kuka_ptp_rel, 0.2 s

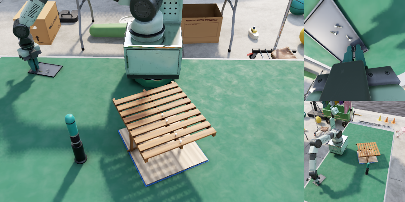R joints 105 71 21 74 -31 41 -124, -28 -608 21, 0 0 -100, 78 -62 0, 11. Camera 1165 22 910, -73 -2 -68, -2 100 0

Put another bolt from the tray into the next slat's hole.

PTP_REL {A1 -0.09, A2 0.33, A3 -0.12, A4 -0.10, A5 -0.06, A6 -0.26, A7 0.06}
